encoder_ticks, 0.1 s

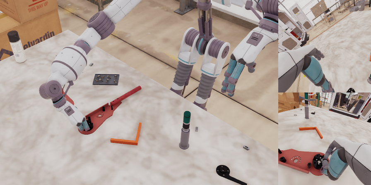R joints 71 15 -61 38 93 -77 -66, 779 -89 787, -28 -4 -96, 14 99 -8, 0, tips 25 45 133, 27 72 135, 9 56 79. L joints 34 79 11 112 78 -89 19, 556 551 1314, 0 0 -100, -100 0 0, 119, tips 21 13 152, 30 -130 154, 6 -130 154. Torso joints 543. Base. Camera 1337 900 1970, -52 -54 -66, -70 71 -3
2852,2221,1352,2481,3102,1175,1300,0,25,45,133,27,72,135,9,56,79,2433,2944,2173,3317,2936,1032,2262,119,21,13,152,30,-130,154,6,-130,154,543,0,0,2048

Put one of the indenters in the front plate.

2849,2224,1352,2487,3099,1180,1299,0,25,50,130,28,67,132,9,56,79,2433,2945,2172,3317,2936,1032,2263,119,21,13,152,30,-130,154,6,-130,154,544,0,0,2048
